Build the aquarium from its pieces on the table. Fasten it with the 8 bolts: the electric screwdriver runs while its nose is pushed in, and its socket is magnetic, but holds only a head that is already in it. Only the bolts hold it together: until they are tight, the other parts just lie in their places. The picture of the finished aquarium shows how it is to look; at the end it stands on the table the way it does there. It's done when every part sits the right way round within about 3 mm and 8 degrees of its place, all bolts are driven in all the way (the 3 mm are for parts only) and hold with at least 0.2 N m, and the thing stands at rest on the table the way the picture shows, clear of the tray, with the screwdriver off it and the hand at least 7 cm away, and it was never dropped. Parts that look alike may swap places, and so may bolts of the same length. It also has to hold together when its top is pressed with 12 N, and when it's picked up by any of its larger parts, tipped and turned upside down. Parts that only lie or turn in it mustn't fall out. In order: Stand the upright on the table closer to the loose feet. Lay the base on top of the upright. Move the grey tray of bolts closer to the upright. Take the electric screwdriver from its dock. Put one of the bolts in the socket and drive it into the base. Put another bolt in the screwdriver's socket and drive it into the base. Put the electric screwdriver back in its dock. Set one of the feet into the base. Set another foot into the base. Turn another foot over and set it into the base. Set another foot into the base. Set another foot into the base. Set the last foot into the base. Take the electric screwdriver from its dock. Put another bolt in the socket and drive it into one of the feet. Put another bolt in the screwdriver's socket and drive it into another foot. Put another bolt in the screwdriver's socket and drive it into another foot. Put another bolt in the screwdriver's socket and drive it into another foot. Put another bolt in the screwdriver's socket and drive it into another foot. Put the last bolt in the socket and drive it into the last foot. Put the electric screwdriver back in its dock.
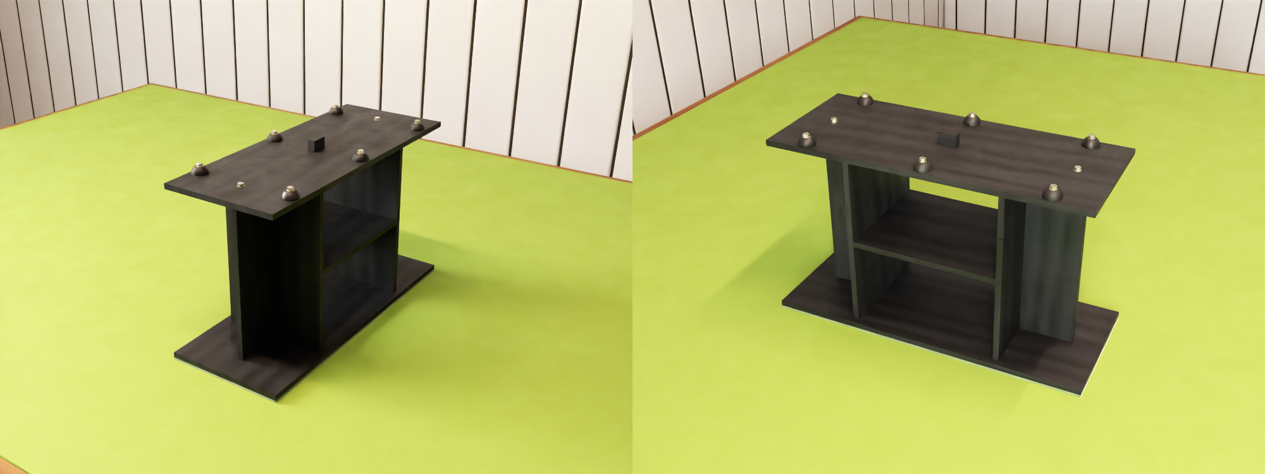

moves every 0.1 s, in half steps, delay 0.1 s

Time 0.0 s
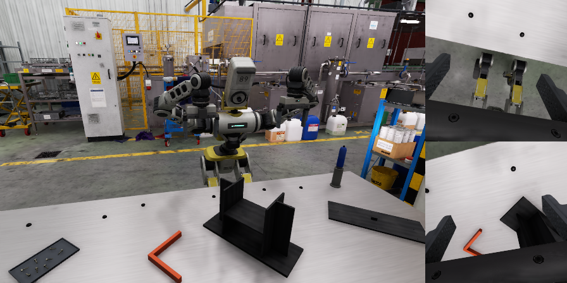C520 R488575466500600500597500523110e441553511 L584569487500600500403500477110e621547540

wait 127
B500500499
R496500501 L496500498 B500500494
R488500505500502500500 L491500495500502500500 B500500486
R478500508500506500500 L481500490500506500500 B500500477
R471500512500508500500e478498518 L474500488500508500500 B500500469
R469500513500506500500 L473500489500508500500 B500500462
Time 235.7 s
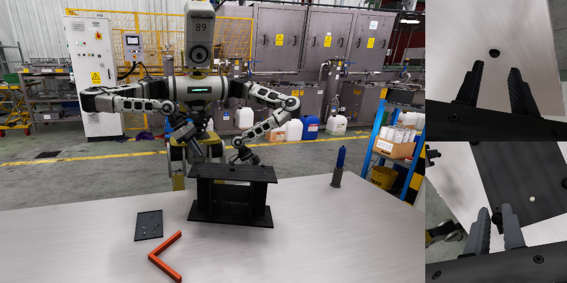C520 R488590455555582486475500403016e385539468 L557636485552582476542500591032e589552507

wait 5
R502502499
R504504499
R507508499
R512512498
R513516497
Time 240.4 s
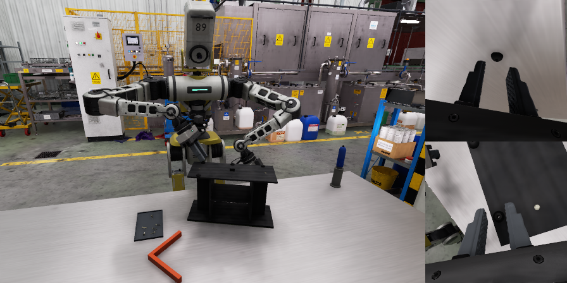C520 R491592454555582486475500403024e389540466 L561640483553582476542499591028e590554509

R498486501 L506516495e502518512
R500492500 L502512499
R500496500 L500508500
L502504499
hold
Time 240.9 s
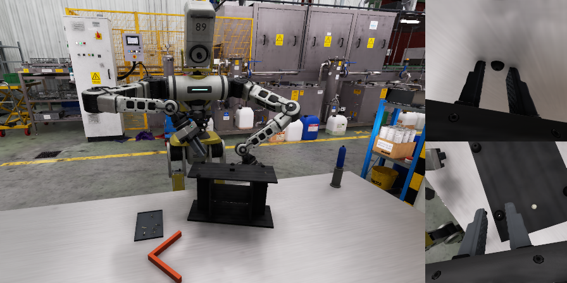C520 R491589455555582486475500403024e388539466 L562644482553582476542499591028e590557511

L500504500500500500496
hold
L501504502500500500496
hold
L501504502501500502496
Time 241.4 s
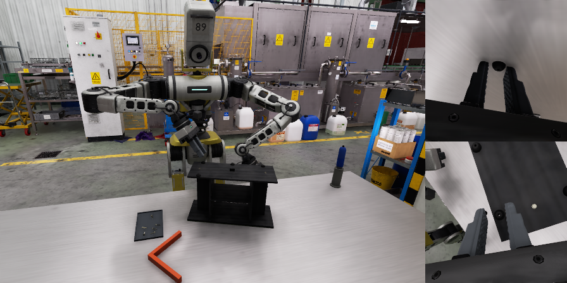C520 R490589455555582486475500403024e388539466 L562644482553581475542500591020e590557511

hold
L500504500500500500496
hold
hold
hold
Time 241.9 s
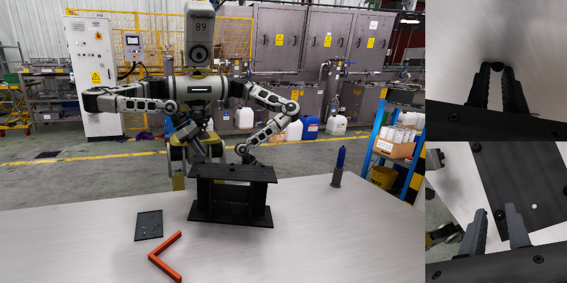C520 R490589455555582486475500403024e388539466 L562644482552582476542500591016e590557511

L500504500501500502496
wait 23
R493502498501504502500 L500498500
R485504494503506503500 L500492500
R470508489505512503500 L500480497
R455512483508520506500 L499466493500502500500
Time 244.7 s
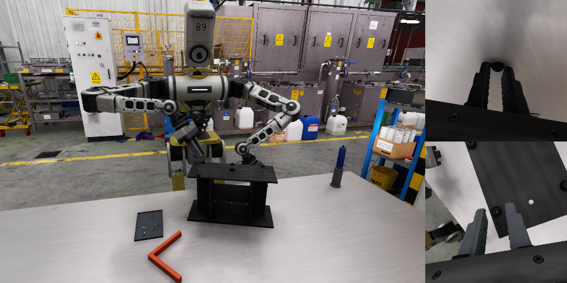C520 R487590453553583484470501405024e386539467 L562642482552582476542500591016e591556511

R435516478510528509500 L496452485500506500500
R420518473512534511500 L493440480503508500500
R412522469510538512500 L490428472501512502500
R405522467510540512500e457492536 L486422465501514502500
R402522467507542512500 L484418459501516502500e505450496
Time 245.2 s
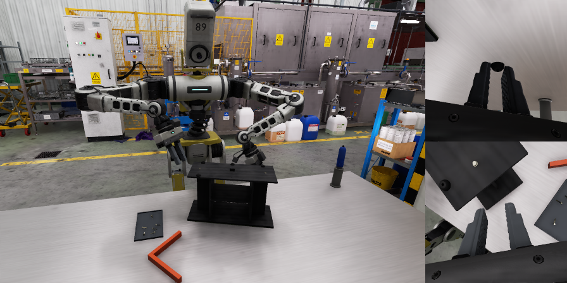C520 R465595446538590478440506420024e375538476 L560624475549583472551500586016e594546512

R404520466506544511500e464496538 L484416453501518502500
R407520466505542512500 L485414450500520500500
R411522468503540510500 L484418453500520500500e500450497
R423514473502536509500e479500528 L483416452500520500500
R437514480501530507500 L483420452500520500500
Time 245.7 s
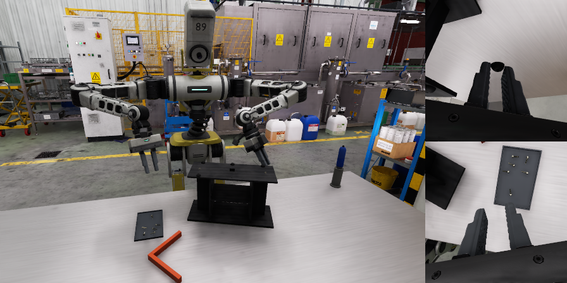C520 R440600437520594471414502449024e366537486 L555600462542583464566499575016e594532511

R453510484501522504500 L483430449500518500500
R471502487500514503500 L483440442498518501500
R485502494498508501500 L479460434497520500500
L476478424499520498500
R500502500 L473496418499518498500
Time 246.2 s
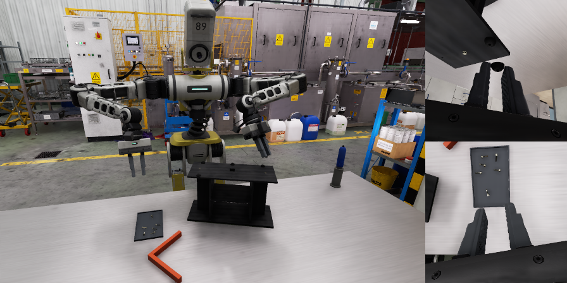C520 R433602434514594468408500460024e364538488 L550587445535583457578499562016e590525506

L472508417497518500500
L475514427497516500500
L481514440497514500500e470504473
L487510456497510500500
L491506471499506498500
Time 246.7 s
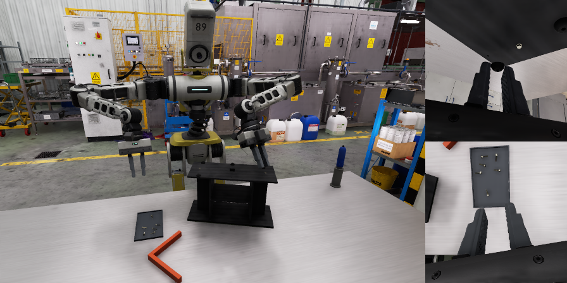C520 R433602434514594468408500460024e364539488 L544589426529582451586499551016e582527498

L493504485
hold
hold
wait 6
L502502499
L503504495
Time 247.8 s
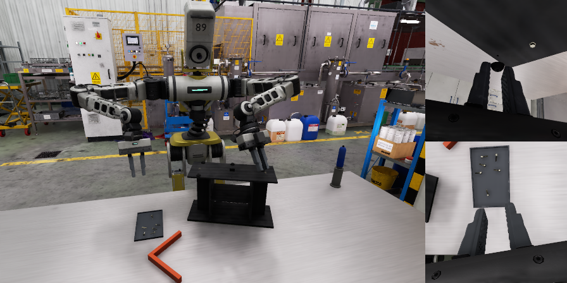C520 R433602434514594468408500460024e364539488 L543590424529582451587499550016e580527497

L506510492
L507514489
L507516486
L507518486
L507516489
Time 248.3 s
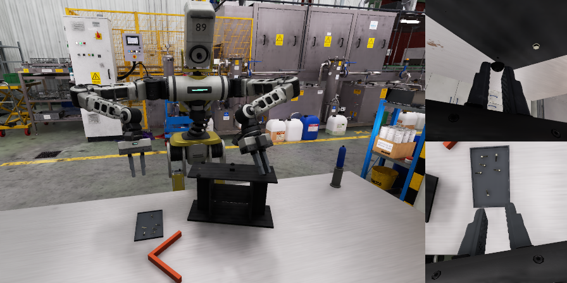C520 R433602434514594468408500460024e364539488 L545593422529582451587499550016e580530496

L505512493498500501500
L502510496
L502508499
L500504500
L500502500
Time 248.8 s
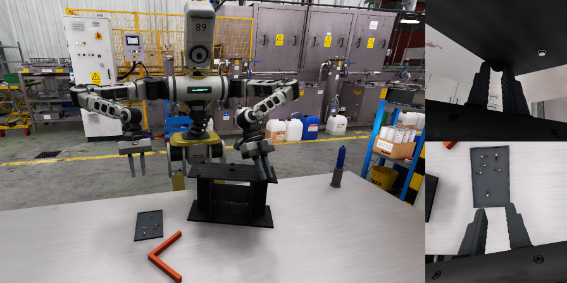C520 R433602434514594468408500460024e364539488 L546596420529582451587500550016e579531496

hold
L500500500500500500515
L500500500500500500508
L500502500500500500496
hold
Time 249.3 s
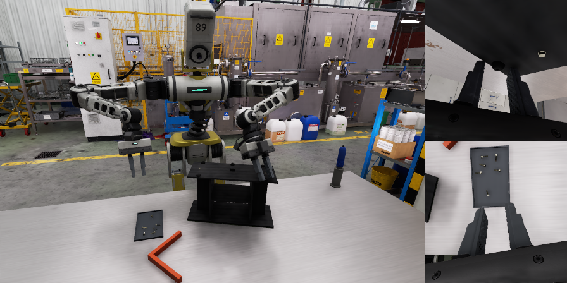C520 R433602434514594468408500460024e364539488 L546596420529582450587500550025e579531496

hold
hold
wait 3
L500500500500500500503
L500500500500500500503
L502500499500500500496
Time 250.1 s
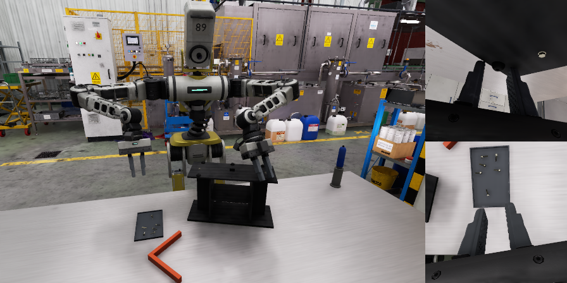C520 R433602434514594468408500460024e364539488 L546596420529582450587500550030e579531496

hold
hold
hold
hold
hold
L500500500500500500503
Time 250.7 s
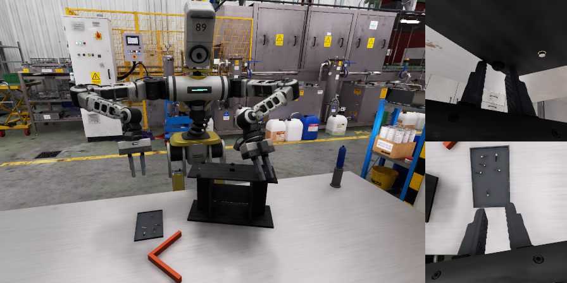C520 R433602434514594468408500460024e364539488 L546596420529582450587500550025e579531496

hold
L500500500500500500496
hold
hold
hold
hold
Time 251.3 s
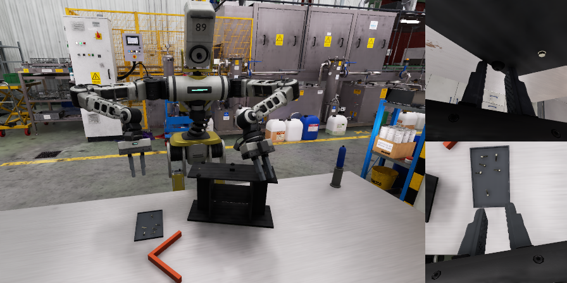C520 R433602434514594468408500460024e364539488 L546596420529582450587500550024e579531496

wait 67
L498496501
L497490503
L495482509500502500500
L488476517503504500500
L476474530503508500500
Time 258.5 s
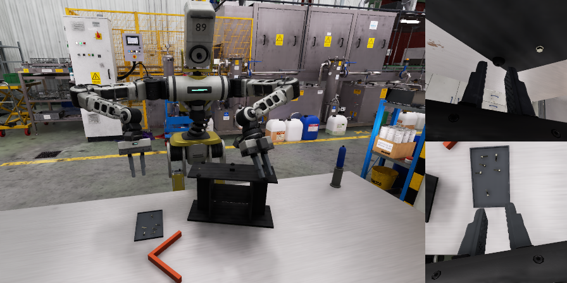C520 R433602434514594468408500460024e364539488 L544592422528582451587500549024e580529497

L465474542503512500508
L456478557503516500500
L445482569504520502500
L438486575504522502500e505480506
L436488577504524502500
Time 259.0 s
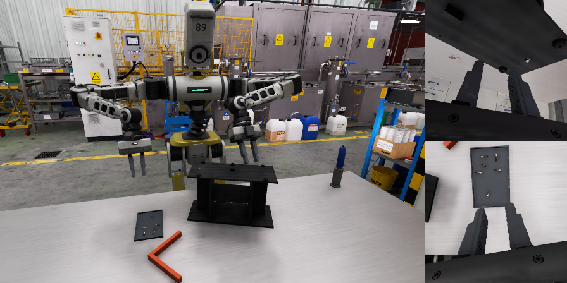C520 R433602434514594468408500460024e364538488 L531587439519584449594499533032e583525500

L436490577504524502500
L438496575504524502500
L443508569503524500500
L451524559503524500500
L457544549501524502500
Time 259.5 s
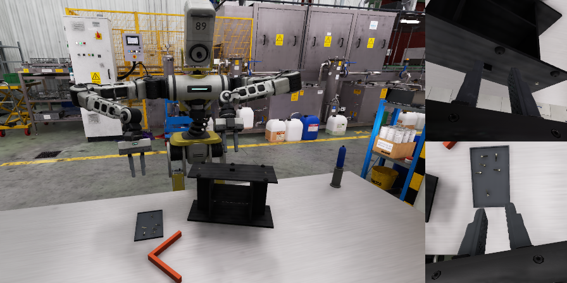C520 R433602434514594468408500460024e364538488 L515588458506585448599499511032e581524498

L465562539498526501500
L473580530498526501500
L477590522498524501500
L481596518498524501500
L484596518498524501500
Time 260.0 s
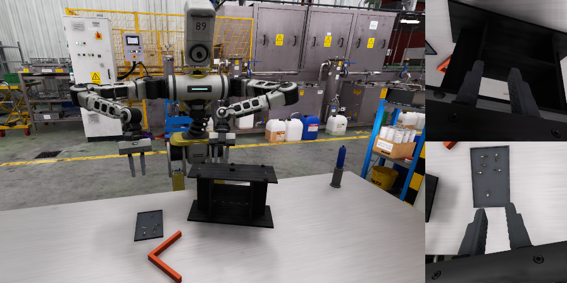C520 R433602434514594468408500460024e364538488 L507610466493584447599500487032e579538496

L484594518496524501500
L484588518496522501500e490554501
Re502500499 L484576516496518501500
L489560512497516500500
L494542508497510500500
